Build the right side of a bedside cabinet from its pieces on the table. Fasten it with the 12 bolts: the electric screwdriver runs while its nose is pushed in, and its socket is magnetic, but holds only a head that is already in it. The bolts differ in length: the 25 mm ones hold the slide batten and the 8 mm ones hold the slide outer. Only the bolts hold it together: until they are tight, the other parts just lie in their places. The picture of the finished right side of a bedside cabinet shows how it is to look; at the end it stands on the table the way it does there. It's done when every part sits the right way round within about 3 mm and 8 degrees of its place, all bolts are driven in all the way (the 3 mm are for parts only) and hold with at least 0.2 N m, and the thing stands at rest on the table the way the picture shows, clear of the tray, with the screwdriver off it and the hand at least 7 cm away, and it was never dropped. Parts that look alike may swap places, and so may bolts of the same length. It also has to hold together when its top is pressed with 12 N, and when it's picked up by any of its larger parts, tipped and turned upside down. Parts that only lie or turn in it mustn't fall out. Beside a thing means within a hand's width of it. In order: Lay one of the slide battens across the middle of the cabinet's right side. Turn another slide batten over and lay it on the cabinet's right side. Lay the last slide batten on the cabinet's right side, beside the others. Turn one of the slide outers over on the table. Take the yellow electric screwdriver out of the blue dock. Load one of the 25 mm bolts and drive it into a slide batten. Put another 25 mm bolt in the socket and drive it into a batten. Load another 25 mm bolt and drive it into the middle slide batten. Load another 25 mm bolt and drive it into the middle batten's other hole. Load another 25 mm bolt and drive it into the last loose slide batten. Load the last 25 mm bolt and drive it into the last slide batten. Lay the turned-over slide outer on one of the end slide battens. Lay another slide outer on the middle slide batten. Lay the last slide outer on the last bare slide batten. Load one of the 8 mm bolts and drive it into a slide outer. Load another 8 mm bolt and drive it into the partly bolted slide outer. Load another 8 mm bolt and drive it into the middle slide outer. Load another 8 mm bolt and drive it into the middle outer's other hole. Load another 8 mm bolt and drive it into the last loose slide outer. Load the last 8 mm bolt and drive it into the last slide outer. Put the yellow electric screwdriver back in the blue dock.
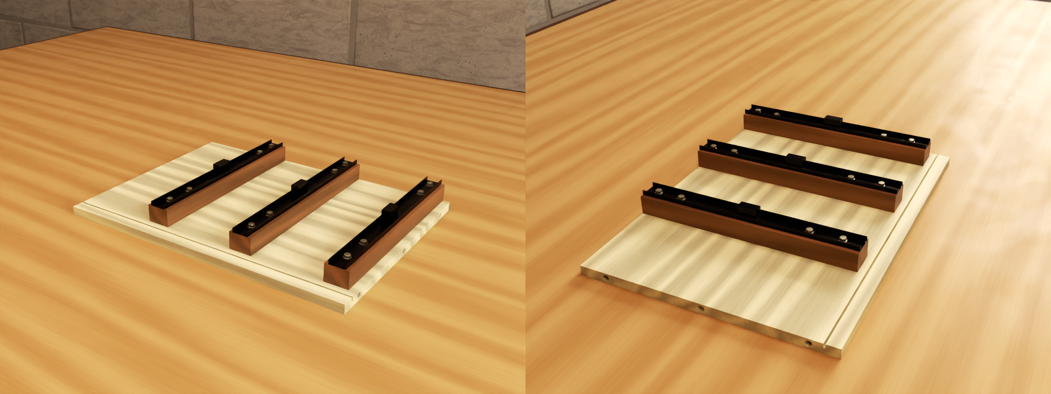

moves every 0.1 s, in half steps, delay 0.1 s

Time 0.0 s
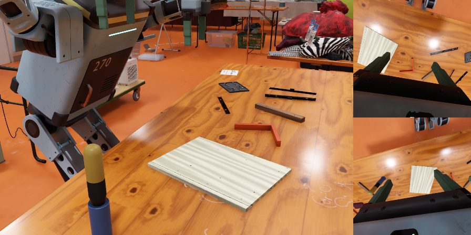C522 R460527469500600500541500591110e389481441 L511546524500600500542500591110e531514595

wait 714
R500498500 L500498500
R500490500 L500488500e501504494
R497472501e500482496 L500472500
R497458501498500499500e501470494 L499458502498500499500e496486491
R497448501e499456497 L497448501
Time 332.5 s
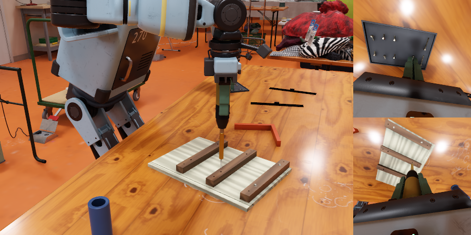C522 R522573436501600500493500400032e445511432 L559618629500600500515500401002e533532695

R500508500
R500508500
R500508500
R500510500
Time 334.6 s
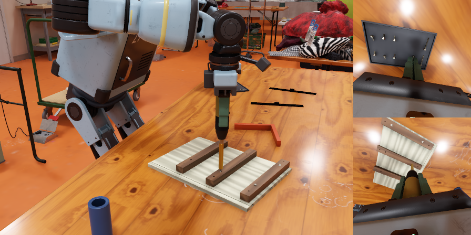C522 R522579436501600500493500400032e446514432 L559618629500600500515500401002e533532695

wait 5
R500500500
R501504498
R501508498
R500510500
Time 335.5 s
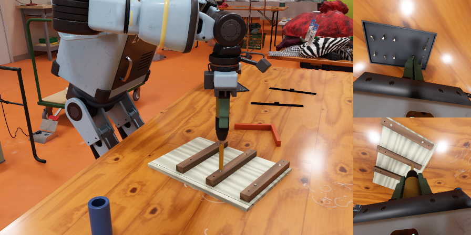C522 R522580436501600500493500400032e446514432 L559618629500600500515500401002e533532695

R500514500
R500514500
R500514500
hold
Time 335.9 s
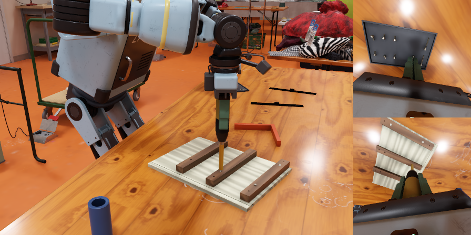C522 R522581436500600500493500400032e446514432 L558618629500600500515500401002e533532695

R500514500
hold
R500516500
hold
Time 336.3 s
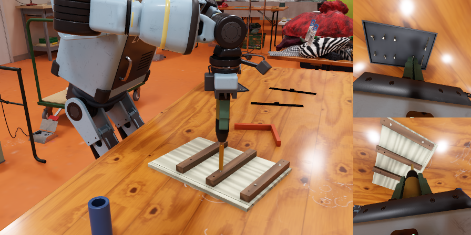C522 R522581436500600500493500400032e446514432 L558618629500600500515500401002e533532695

R500516500
hold
R501518498
hold
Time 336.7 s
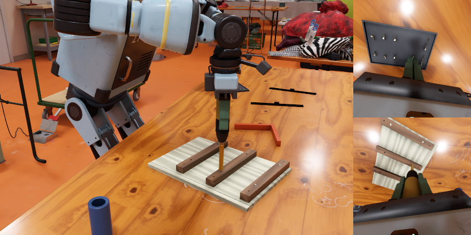C522 R522581436500600500493500400032e447514432 L558618629500600500515500401002e533532695

R498516499
hold
R500516500
R500518500
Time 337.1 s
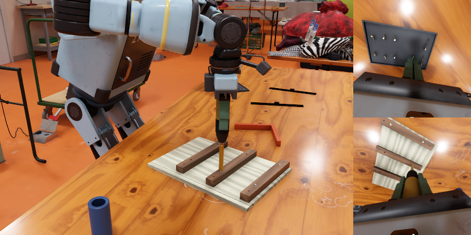C522 R522581436500600500493500400032e446515432 L558618629500600500515500401002e533532695

hold
R498518499
hold
hold
